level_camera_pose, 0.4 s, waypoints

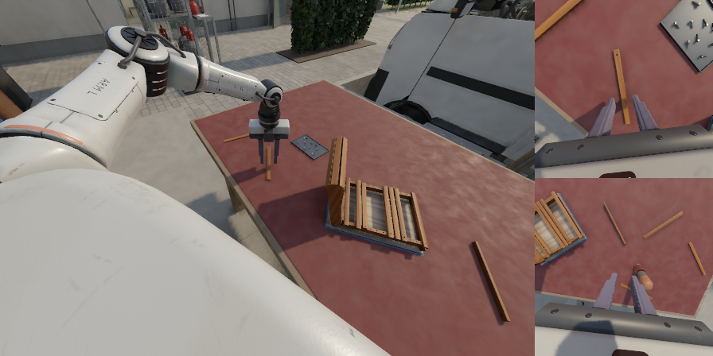R 484 274 -39, -1 100 -1, 57 0 -82, 32. L 5 494 507, 0 100 0, 100 0 -1, 40. Base. Head 35 50. Camera 532, 0 77 64, 100 0 0
R621569240499600499557500418032 L501624377500600500600500499040 B500500500 E500500

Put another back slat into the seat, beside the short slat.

L501629379500600500600500499026
